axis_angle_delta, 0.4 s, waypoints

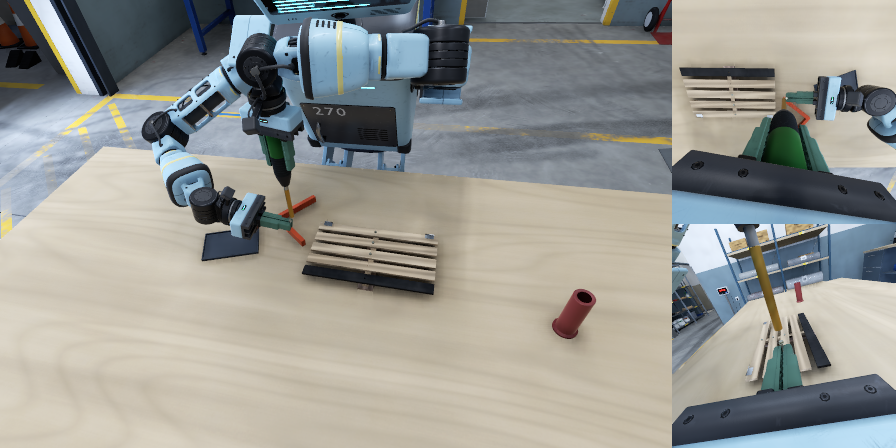R 460 -82 104, 0 99 -15, 100 0 -1, 2. L 461 -63 292, 0 0 -100, -23 -97 0, 37. Base. Camera 1078 236 767, -68 -21 -70, -23 97 -7

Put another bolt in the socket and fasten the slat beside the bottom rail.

right position: -0.1 0.5 0.1; rotation: 0.76 -0.05 -0.65 0.4; gripper: 0.0
left position: 0.0 -0.3 0.0; rotation: -0.63 -0.77 0.05 0.3; gripper: 0.0
base: 0.0 0.0 0.0
